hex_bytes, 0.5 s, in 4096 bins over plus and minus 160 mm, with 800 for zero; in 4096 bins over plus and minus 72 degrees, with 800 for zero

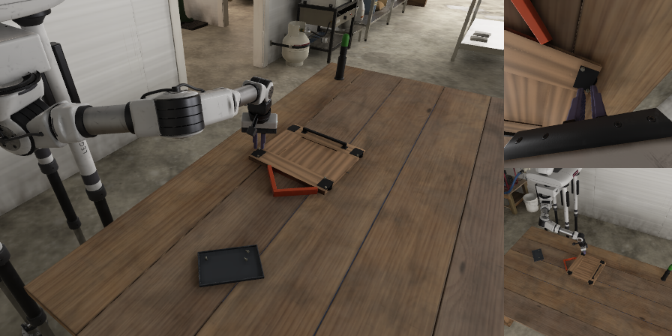R 26 633 973, 1 98 19, -100 -1 6, 12. Base. Camera 672, 0 60 80, 100 0 0

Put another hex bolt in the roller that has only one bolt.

AB089160E7BD85F639DDA800800800
